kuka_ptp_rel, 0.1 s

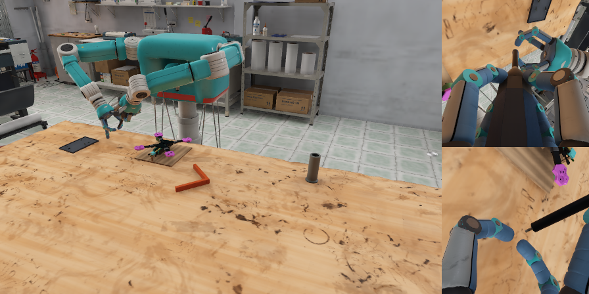R joints 70 66 -89 115 -83 26 -119, 416 -138 83, 12 66 -74, 98 -18 0, 9, tips 0 -11 111, 96 0 109, 0 11 112, -96 0 109. L joints 91 31 -88 73 -35 58 -9, 462 -42 189, -33 -65 -68, 73 -63 26, 27, tips 0 20 122, 21 0 122, 0 -20 122, -20 0 122. Torso joints 413. Base. Camera 1450 790 635, -83 -34 -44, -38 93 0

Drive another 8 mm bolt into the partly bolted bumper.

R: PTP_REL {A1 -0.24, A2 0.27, A3 0.09, A4 0.05, A5 0.26, A6 0.00, A7 -0.49}
R: GRIP(8.2)
R: SET_thumb({thumb_x 0.0, thumb_y 0.9, thumb_z 0.0})
L: PTP_REL {A1 0.02, A2 -0.20, A3 0.10, A4 -0.64, A5 0.07, A6 0.42, A7 -0.19}
L: GRIP(12.3)
L: SET_middle({middle_x 0.0, middle_y 0.0, middle_z -1.0})
L: SET_ring({ring_x 0.0, ring_y 0.0, ring_z -1.0})
